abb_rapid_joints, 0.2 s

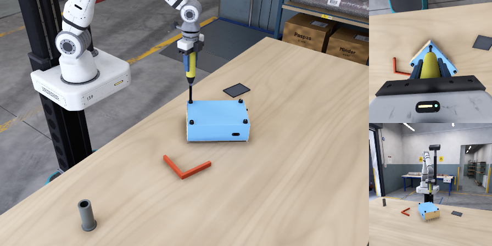R joints -32 20 111 0 49 29, 466 250 268, 0 0 -100, -5 100 0, 38. Torso joints 532. Base. Camera 1318 -759 978, -53 60 -60, 75 66 0
MoveAbsJ [-31.6,20.0,111.0,0.3,49.0,28.9], vmax, fine, tool0;
g_MoveTo 37.5;
Set_torso [532.1];
Set_base [0.0,0.0,0.0];

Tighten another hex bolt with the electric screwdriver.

MoveAbsJ [-31.4,19.9,111.0,0.2,49.2,28.8], vmax, fine, tool0;
g_MoveTo 27.5;
Set_base [0.2,0.0,0.0];
